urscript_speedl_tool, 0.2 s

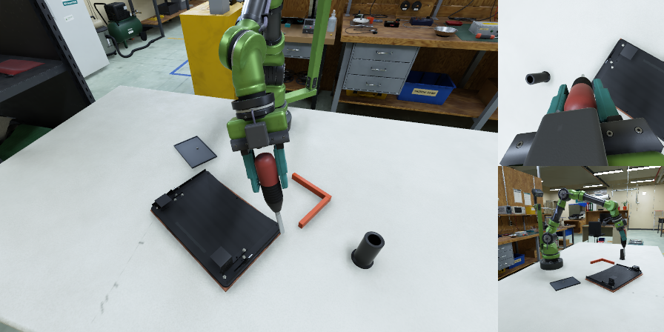R 30 320 295, 19 90 -39, -98 22 3, 41. Camera 542, -2 69 73, 100 2 0

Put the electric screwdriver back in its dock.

speedl(in_tool([0.040, -0.207, 0.009, -0.04, -0.21, -0.51]), a=5)
rq_move(172)
